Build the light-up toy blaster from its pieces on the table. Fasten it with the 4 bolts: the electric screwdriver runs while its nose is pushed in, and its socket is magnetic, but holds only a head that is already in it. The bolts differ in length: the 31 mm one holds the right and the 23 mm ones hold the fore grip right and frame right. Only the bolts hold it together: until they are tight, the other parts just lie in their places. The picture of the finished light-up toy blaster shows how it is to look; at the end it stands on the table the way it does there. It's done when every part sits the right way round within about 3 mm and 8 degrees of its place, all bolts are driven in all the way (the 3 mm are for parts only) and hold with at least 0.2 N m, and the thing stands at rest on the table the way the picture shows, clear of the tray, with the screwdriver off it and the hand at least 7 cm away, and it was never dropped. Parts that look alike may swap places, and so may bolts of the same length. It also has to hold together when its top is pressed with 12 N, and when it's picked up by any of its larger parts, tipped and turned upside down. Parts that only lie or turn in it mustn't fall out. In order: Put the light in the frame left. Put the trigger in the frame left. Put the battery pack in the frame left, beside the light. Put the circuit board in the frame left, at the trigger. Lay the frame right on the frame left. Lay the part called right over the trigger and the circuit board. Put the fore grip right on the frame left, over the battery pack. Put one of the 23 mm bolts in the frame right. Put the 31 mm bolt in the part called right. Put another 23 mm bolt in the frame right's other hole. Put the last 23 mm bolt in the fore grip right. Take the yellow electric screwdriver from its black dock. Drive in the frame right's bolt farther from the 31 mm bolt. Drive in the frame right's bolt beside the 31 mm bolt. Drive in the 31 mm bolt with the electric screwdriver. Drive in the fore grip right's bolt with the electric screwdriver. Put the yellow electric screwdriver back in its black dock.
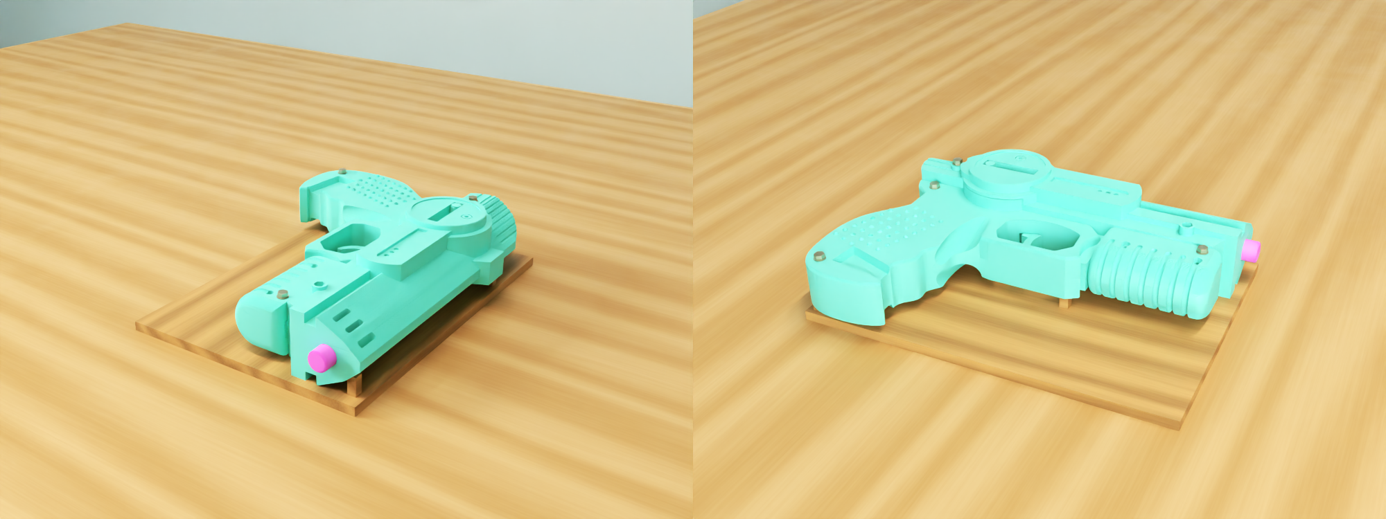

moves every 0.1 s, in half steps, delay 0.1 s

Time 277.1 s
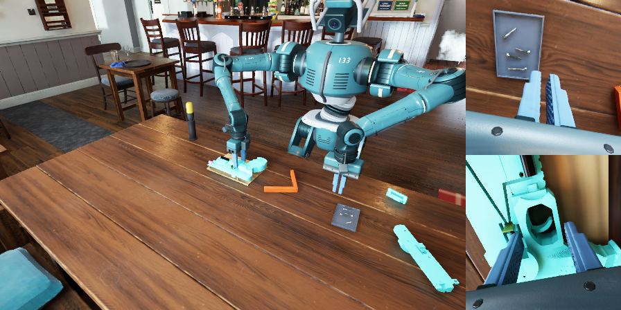C531 R506664504500600503558498582049e488572566 L588651432502600500420501560009e654563440

R500498500
R500496500
R500486500
R500470500
R500456500
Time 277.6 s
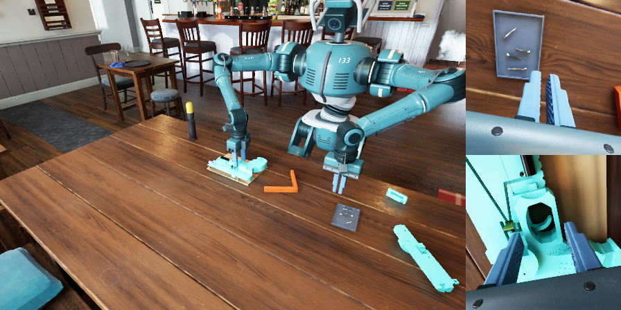C531 R506662504500600503558498582049e488571567 L588651432502600500420501560009e654563440

R500446500
R498444501
R500456500
R500474500
